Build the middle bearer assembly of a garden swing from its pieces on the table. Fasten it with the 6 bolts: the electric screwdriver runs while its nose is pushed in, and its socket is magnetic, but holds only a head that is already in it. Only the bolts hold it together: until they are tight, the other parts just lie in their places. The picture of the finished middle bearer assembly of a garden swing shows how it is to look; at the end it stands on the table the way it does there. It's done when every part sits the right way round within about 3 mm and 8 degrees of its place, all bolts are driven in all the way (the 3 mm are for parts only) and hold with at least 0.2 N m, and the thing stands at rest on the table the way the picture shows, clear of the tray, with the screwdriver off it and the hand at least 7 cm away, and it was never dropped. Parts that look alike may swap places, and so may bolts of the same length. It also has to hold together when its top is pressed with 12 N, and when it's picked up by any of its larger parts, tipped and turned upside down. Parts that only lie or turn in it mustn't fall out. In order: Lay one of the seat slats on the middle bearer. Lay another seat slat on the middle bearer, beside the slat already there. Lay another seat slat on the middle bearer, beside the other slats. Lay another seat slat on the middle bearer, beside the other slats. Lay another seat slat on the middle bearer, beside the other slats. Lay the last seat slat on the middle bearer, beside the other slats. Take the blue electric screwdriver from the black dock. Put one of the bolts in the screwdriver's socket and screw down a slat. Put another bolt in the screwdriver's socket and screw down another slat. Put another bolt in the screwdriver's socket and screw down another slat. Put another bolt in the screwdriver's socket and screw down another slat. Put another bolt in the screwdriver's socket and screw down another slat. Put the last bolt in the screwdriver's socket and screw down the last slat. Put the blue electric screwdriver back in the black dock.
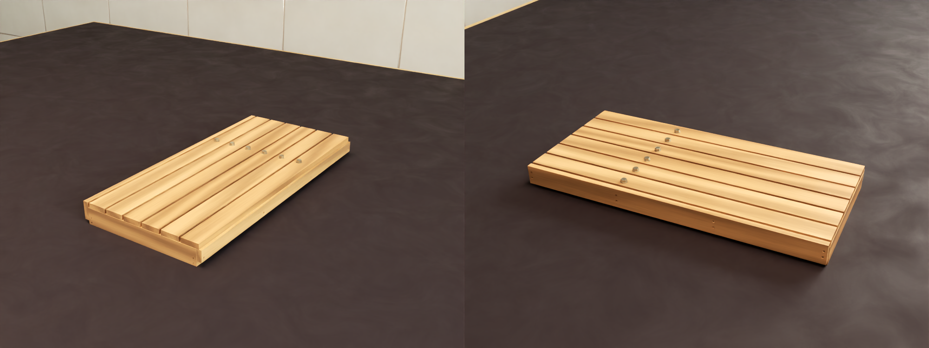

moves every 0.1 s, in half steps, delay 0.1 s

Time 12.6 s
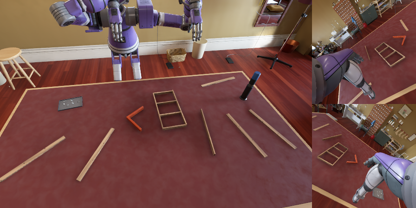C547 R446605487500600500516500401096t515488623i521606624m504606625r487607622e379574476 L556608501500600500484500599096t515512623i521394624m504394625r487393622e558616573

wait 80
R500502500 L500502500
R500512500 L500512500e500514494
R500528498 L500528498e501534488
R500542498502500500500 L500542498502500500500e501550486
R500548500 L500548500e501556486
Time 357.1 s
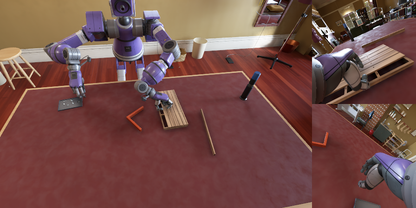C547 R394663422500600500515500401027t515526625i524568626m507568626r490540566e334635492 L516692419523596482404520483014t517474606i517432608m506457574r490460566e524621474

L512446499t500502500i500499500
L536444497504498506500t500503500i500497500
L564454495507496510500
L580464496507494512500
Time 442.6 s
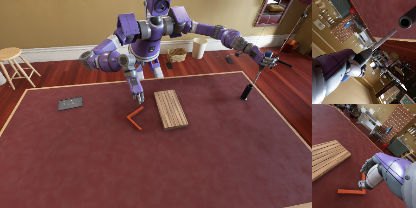C547 R476663412500600500540500409027t515526625i524568626m507568626r490540566e400634464 L670623455599505486514486598000t520437615i521427625m506454621r488438620e618626557

hold
Lr500501500
Lr500506498
Lt499481487r500505499
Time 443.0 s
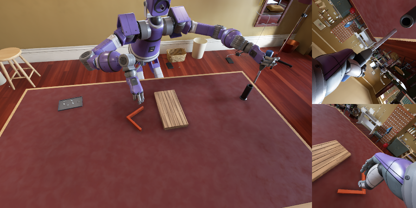C547 R476663412500600500540500409027t515526625i524568626m507568626r490540566e400634464 L670622455599505486514486598000t520437615i522427625m506454621r488435621e618626557

Lr500499500
Lr500495502
Lr500495501
Lr500499500
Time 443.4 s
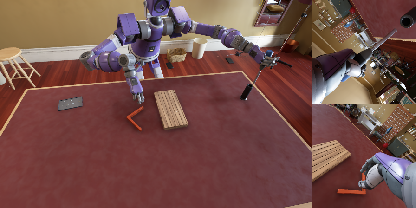C547 R476663412500600500540500409027t515526625i524568626m507568626r490540566e400634464 L670622455599505486514486598000t520437615i522427625m506454621r488435621e618626557

Lr500503499
Lr500505499
Lr500503499
Lr500497501
Lr500495501
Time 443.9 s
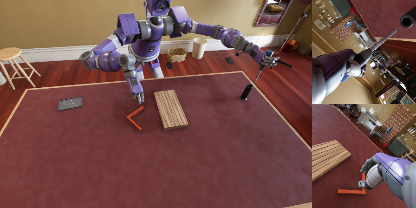C547 R476663412500600500540500409027t515526625i524568626m507568626r490540566e400634464 L670622455599505486514486598000t520437615i522427625m506454621r488438620e618626557

Lr500497501
Lr500502499
Lr500505499
Lr500503499
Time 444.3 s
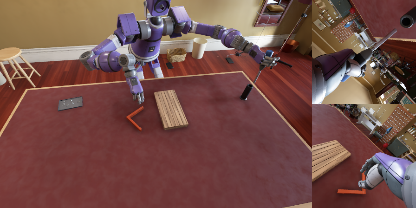C547 R476663412500600500540500409027t515526625i524568626m507568626r490540566e400634464 L670622455599505486514486598000t520437615i522427625m506454621r488435621e618626557

Lr500499500
Lr500496501
Lr500498501
Lr500502500
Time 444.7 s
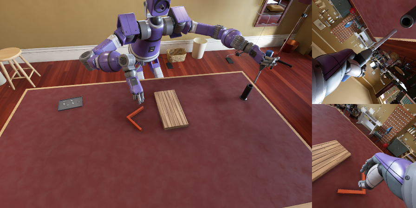C547 R476663412500600500540500409027t515526625i524568626m507568626r490540566e400634464 L670622455599505486514486598000t520437615i522427625m506454621r488436621e618626557

hold
Lr500499500
Lt499481486r500496501
hold
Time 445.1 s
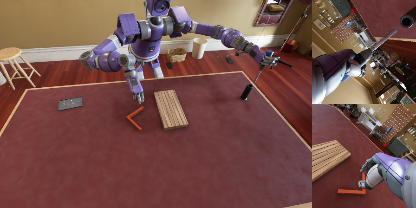C547 R476663412500600500540500409027t515526625i524568626m507568626r490540566e400634464 L670622455599505486514486598000t520437615i522427625m506454621r488437621e618626557

Lr500501499
Lt499482487r500504499
Lt498483488r500504499
Lt499482488
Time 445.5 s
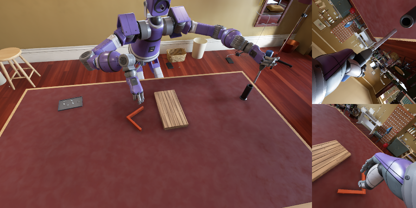C547 R476663412500600500540500409027t515526625i524568626m507568626r490540566e400634464 L670622455599505486514486598000t520437615i522427625m506454621r487436621e618626557

Lt499482487i500505500r500497501
Lr500496501
Lt499481487
Li500506499r500501500
Lt498482487r500504499
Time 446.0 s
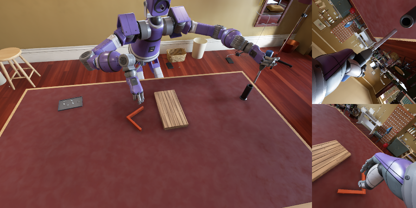C547 R476663412500600500540500409027t515526625i524568626m507568626r490540566e400634464 L670622455599505486514486598000t520437615i522426625m506454621r487434622e618626557

Lr500503499
Lt499481487i500504500r500498500
Lr500496501
Lr500498500
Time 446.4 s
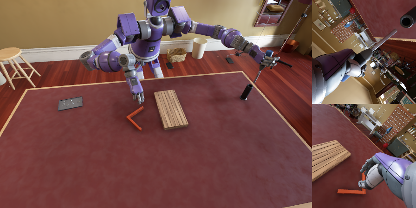C547 R476663412500600500540500409027t515526625i524568626m507568626r490540566e400634464 L670622455599505486514486598000t520437615i522427625m506454621r487435621e618626557

Lr500503499
Lr500505499
hold
Lr500498501
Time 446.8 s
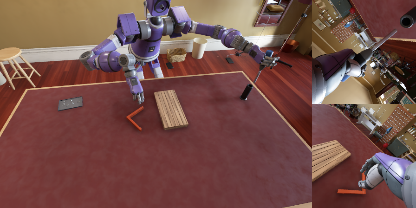C547 R476663412500600500540500409027t515526625i524568626m507568626r490540566e400634464 L670622455599505486514486598000t520437615i522426625m506454621r487438620e618626557

Lr500495501
hold
Lr500499500
Lr500505499
Lt499481486
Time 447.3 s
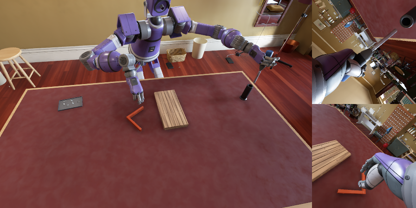C547 R476663412500600500540500409027t515526625i524568626m507568626r490540566e400634464 L670622455599505486514486598000t520437615i522426625m506454621r487434621e618626557

Lr500501500
Lr500495501
Lr500495501
Lt499482487r500498500
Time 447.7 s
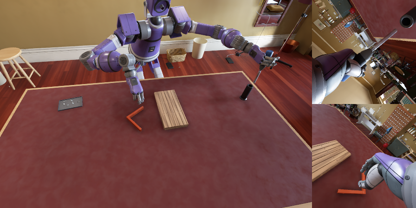C547 R476663412500600500540500409027t515526625i524568626m507568626r490540566e400634464 L670622455599505486514486598000t520437615i522426625m506454621r487436621e618626557

Lr500504499
Lr501506498
Lr500503499
Lr500497501
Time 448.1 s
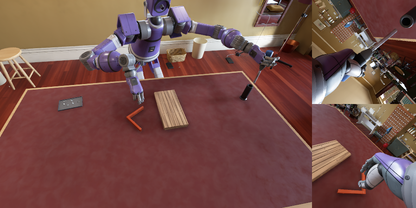C547 R476663412500600500540500409027t515526625i524568626m507568626r490540566e400634464 L670622455599505486514486598000t520437615i523426625m506454621r488437620e618626557

hold
Lr500498501
Lr500501500
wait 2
Lr500498500
hold
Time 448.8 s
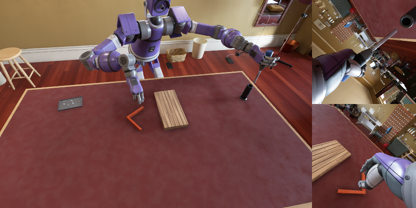C547 R476663412500600500540500409027t515526625i524568626m507568626r490540566e400634464 L670622455599505486514486598000t520437615i522426625m506454621r488435621e618626557

Lr500499500
Lr500504499
Lr500505499
Lr500502500
Lr500496501
Lr500495501
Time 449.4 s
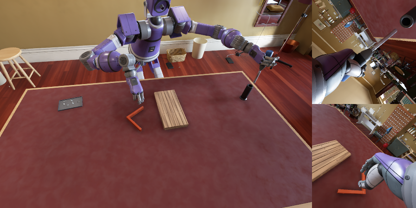C547 R476663412500600500540500409027t515526625i524568626m507568626r490540566e400634464 L670622455599505486514486598000t520437615i522426625m506454621r488438620e618626557

hold
Lr500503499
Lr500506498
Lr500504499
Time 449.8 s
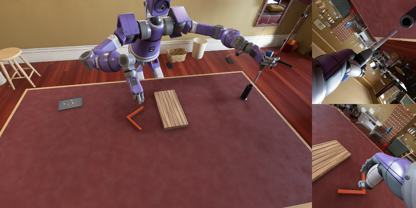C547 R476663412500600500540500409027t515526625i524568626m507568626r490540566e400634464 L670622455599505486514486598000t520437615i522426625m506454621r488435621e618626557

Lr500498501
Lr500495502
hold
Lr500499500
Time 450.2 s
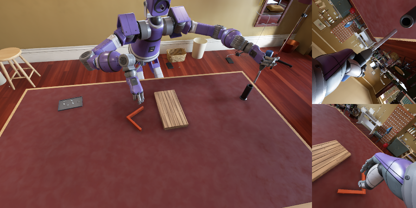C547 R476663412500600500540500409027t515526625i524568626m507568626r490540566e400634464 L670622455599505486514486598000t520437615i522426625m506454621r488436621e618626557

Lr500501499
Lr500502499
Lr500503499
hold
Lr500501500
Lr500498501
Lr500497501
hold
hold
Lr500502499
hold
hold
Lr500501500
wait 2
R502504502500494500500 L490502501498500504500r500498501
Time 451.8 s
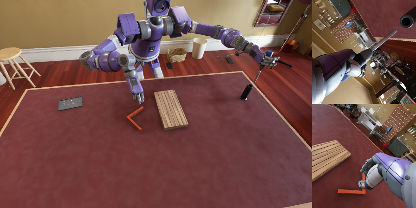C547 R476663412500600500540500409027t515526625i524568626m507568626r490540566e400634464 L670622455599505486514486598000t520437615i522426625m506454621r488437620e618626557

R506510504500482500500 L476506500499500508500
R511516507500472500500 L460512495499502512500t499481487r500498501e500496502
R513518507500466500500 L443516490497502518500r500499500
R511518507500468500500 L431522491496502522500t499482487
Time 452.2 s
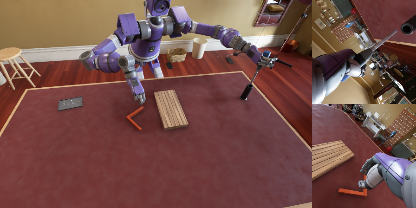C547 R478665413500600500551500414027t515526625i524568626m507568626r490540566e399634465 L665624454598510485516487598000t520437615i523426625m506454621r488435621e618626557

R511516507500474500500 L421526490494504525500m499506498
R506510504500482500500 L417526488494504527500t499481486r500502499
L413524484494502529500
R500500500 L410524481494502529500e496512472
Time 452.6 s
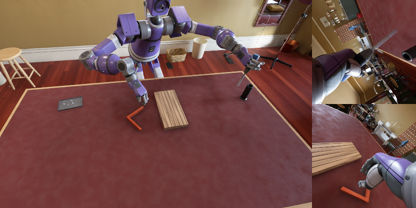C547 R480668414499600500567501426027t515526625i524568626m507568626r490540566e399635466 L648630452595526482520494598000t520437615i522426625m506454622r488435621e617628556

L410524483494502527500t499482487r500501500
L413524484494502527500
L414528482496502528500
R500500500 L416528482496502528500r500498501
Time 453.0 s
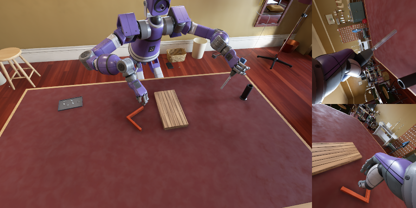C547 R480668414499600500568501427027t515526625i524568626m507568626r490540566e399635466 L628637448587544479522503597000t520437615i522426625m506454622r488437621e616632549

L410530483494504529500t499481487e489522465
L413528484494502527500r500497501
L409528485496502526500t499482487
L411526487494502527500m499506497r500500499
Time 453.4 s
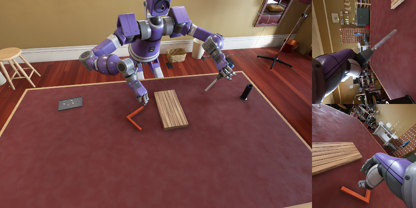C547 R480668414499600500568501427027t515526625i524568626m507568626r490540566e399635466 L608644444576560475523511597000t520437615i522426625m506454622r488435622e613637541

L415528490494502529500t499481486r500502499
L423526492496502526500r500503499
L431522491498502522500r500504499e480520473
L447516492497502518500r500501500
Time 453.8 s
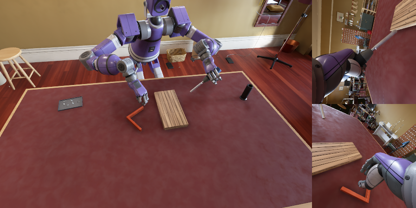C547 R480668414499600500568501427027t515526625i524568626m507568626r490540566e399635466 L589651442563573472521519596000t519437615i522426625m506454622r488436621e608644534

L464510495497500512500r500498501
L478506498499500508500r500496501
Lt500482487
Lr500500499
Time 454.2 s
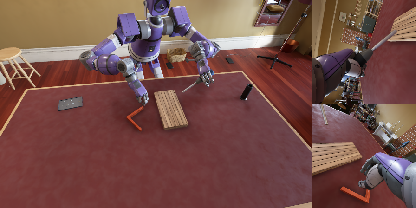C547 R480668414499600500568501427027t515526625i524568626m507568626r490540566e399635466 L580654440555578470519523595000t519437615i522426625m506454622r488436621e605647530

Lt500481487r500504499
Lr500505499
hold
Rt500498501i499503501m499498498 Lt500481486m499506497r500496501
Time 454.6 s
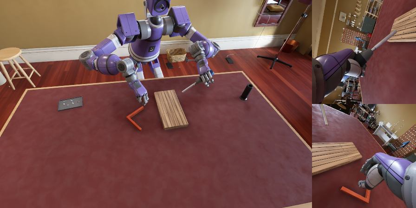C547 R480668414499600500568501427027t515526625i524568626m507568626r490540566e399635466 L580654440555578470519523595000t519437615i522426625m506454622r488439620e605647530

Rt500487502i498515502m498486489 L500498500r500494502
Rt500474501i497528501m499478473 L500498500500500500500m500505498
Rt500468498i493531498m500479462 Lm501501500r500502499
Rt500475496i494522496m501493465 Lt503482487i500505500
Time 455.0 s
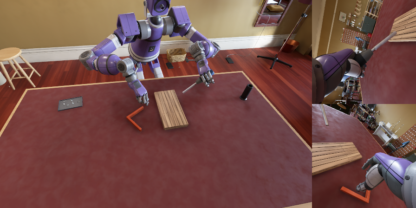C547 R480668414499600500568501427047t515507627i521590628m505548605r490540566e399635466 L580654440555578470519523595000t517437615i522426625m505455622r488434622e605647530

Ri495510497m501499481 Lm500505497
Rm501499492 Lt502482487
Rm500499496 Li500506499
Lm500504499
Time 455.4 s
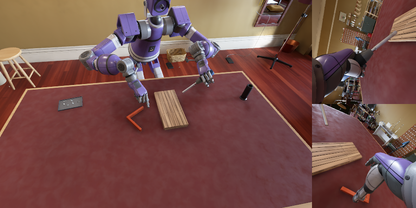C547 R480668414499600500568501427071t515488623i515606624m506543577r490540566e399635466 L580654440555578470519523595000t518436615i522426625m505455621r488437620e605647530

Lm500503499
Li500504500 B499498499
B498495498
B497491497
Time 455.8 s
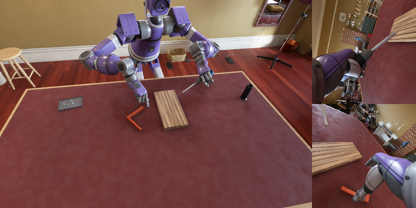C547 R480668414499600500568501426071t515488623i515605624m506543575r490540566e398635466 L579654440555578470520523595000t518436615i522427625m504454622r488437620e605647530

Li500505500 B496488496
B495485495
B494482493
B493479492
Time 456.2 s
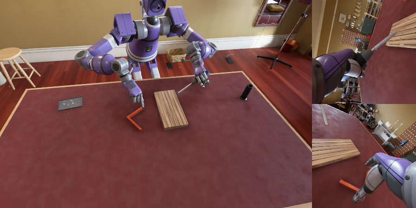C547 R472668414499600500567501426071t515488623i515605624m506543575r490540566e392635467 L572654438555578469521523595000t518436615i522426625m504455622r488437620e599647528

Lt503482487i499506499 B492477491
B491474490
B490472490
B489469489
